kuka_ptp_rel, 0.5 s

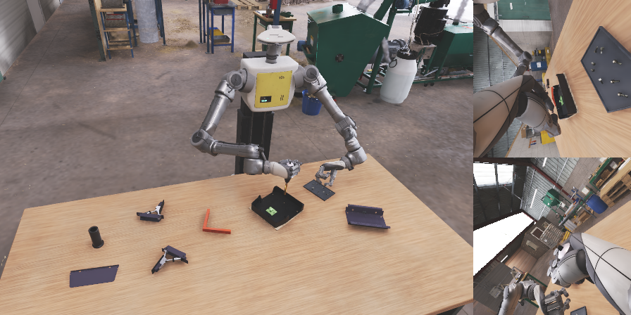R joints 32 41 -28 101 117 -28 30, 656 -65 1030, -20 98 3, 98 20 3, 0, tips 22 61 117, 21 38 77, 6 37 76, -10 33 70. L joints 34 34 -26 93 99 -66 -122, 666 82 875, 57 -60 -56, 69 72 -7, 1, tips 18 -37 122, 19 -64 123, 7 -45 78, -11 -44 71. Torso joints 731. Base. Camera 1674 -729 1892, -77 26 -58, 29 95 4

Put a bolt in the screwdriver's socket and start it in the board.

R: PTP_REL {A1 -8.41, A2 1.01, A3 3.01, A4 1.51, A5 -2.42, A6 7.14, A7 -2.50}
L: PTP_REL {A1 6.08, A2 3.11, A3 -6.57, A4 -2.73, A5 -2.44, A6 -8.46, A7 16.42}
L: GRIP(2.4)
L: SET_middle({middle_x 0.6, middle_y -1.4, middle_z 1.8})
